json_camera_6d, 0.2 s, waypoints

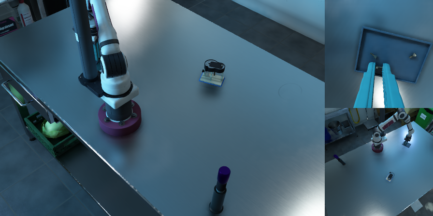R -308 -244 1721, -1 69 73, 24 -70 67, 12. Camera 1102, 1 -69 -73
{"arm": {"position": [-0.308, -0.244, 1.721], "rotation": [-0.971, -0.178, 0.157, 0.238, -0.704, 0.670], "gripper": 0.012}}

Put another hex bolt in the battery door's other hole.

{"arm": {"position": [-0.308, -0.254, 1.724], "rotation": [-0.975, -0.166, 0.150, 0.224, -0.708, 0.670], "gripper": 0.009}}
